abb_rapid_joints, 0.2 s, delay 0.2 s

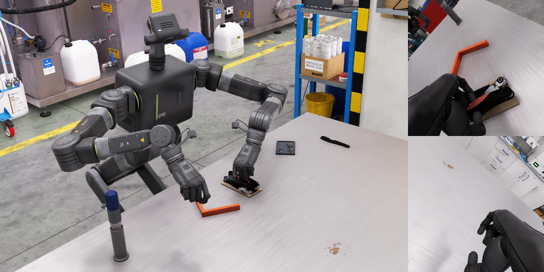R joints 89 64 -70 106 64 -73 43, 560 -316 131, 0 0 -100, 100 -1 0, 21, tips 17 22 107, 16 73 108, 7 44 74, -10 40 66, -21 39 59. L joints 80 31 -76 100 84 -62 -23, 480 6 24, 6 3 -100, -7 100 3, 10, tips 16 -29 107, 18 -63 109, 7 -45 62, -10 -43 56, -22 -42 51. Torso joints 179. Base. Camera 1511 -1185 973, -65 63 -44, 71 70 -5
T_ROB_R: MoveAbsJ [89.4,64.2,-70.1,106.4,63.6,-73.5,43.1], vmax, fine, tool0;
T_ROB_R: g_MoveTo 21.1;
T_ROB_R: Set_thumb [16.6,21.9,106.5];
T_ROB_R: Set_index [16.5,72.5,108.1];
T_ROB_R: Set_middle [6.5,43.6,74.2];
T_ROB_R: Set_ring [-9.6,40.2,66.1];
T_ROB_R: Set_little [-21.4,39.5,59.2];
T_ROB_L: MoveAbsJ [80.3,30.7,-76.3,99.6,84.0,-61.9,-23.0], vmax, fine, tool0;
T_ROB_L: g_MoveTo 10.1;
T_ROB_L: Set_thumb [16.4,-29.1,106.6];
T_ROB_L: Set_index [17.8,-63.4,108.8];
T_ROB_L: Set_middle [6.7,-45.1,62.3];
T_ROB_L: Set_ring [-10.4,-43.1,56.1];
T_ROB_L: Set_little [-21.7,-41.5,51.0];
Set_torso [179.2];
Set_base [0.0,0.0,0.0];

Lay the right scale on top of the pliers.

T_ROB_R: g_MoveTo 20.8;
T_ROB_R: Set_thumb [16.7,21.7,107.2];
T_ROB_R: Set_index [16.3,72.5,108.1];
T_ROB_R: Set_middle [6.5,43.6,74.3];
T_ROB_R: Set_ring [-9.6,40.2,66.2];
T_ROB_L: MoveAbsJ [79.9,30.4,-76.3,98.8,84.3,-61.7,-23.1], vmax, fine, tool0;
T_ROB_L: g_MoveTo 0.0;
T_ROB_L: Set_thumb [15.9,-33.8,102.7];
T_ROB_L: Set_index [19.4,-54.1,104.4];
T_ROB_L: Set_ring [-10.8,-42.8,55.3];
T_ROB_L: Set_little [-21.0,-40.6,51.8];
Set_base [0.0,-0.2,0.0];
